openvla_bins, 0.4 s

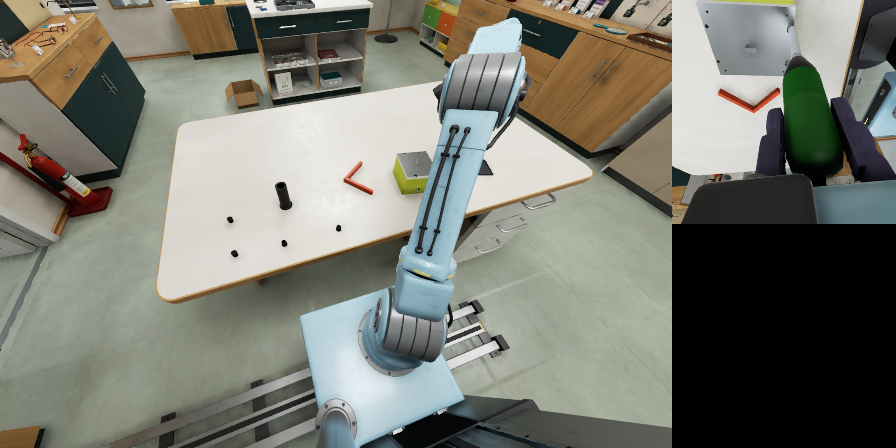R 344 -297 672, -17 62 77, 39 75 -53, 36. Base. Camera 1407, 0 -58 -82

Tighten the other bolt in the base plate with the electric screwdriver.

129 129 130 128 128 128 94 128 128 128
